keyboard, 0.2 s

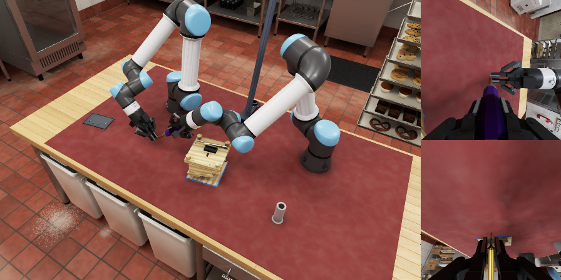R -269 1043 1100, 55 76 -33, 52 0 86, 12. L -149 935 1029, -61 70 37, -60 -72 36, 30. Camera 1143, 1 70 72, 100 -2 0

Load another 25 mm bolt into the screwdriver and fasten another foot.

L> x10
